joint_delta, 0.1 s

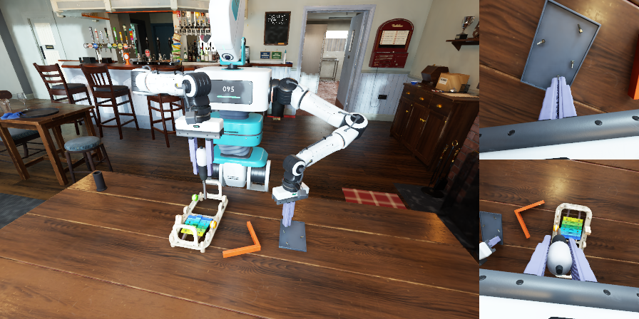R joints 102 5 -92 67 101 -94 62, 511 8 293, -1 0 -100, -1 -100 0, 34. L joints 53 61 -83 110 64 -73 -97, 375 290 15, 0 0 -100, 52 -86 0, 2. Torso joints 403. Base. Camera 1101 245 644, -88 -18 -45, -20 98 1

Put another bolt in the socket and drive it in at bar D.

R501500500499500499500490 L499499500498500501500498
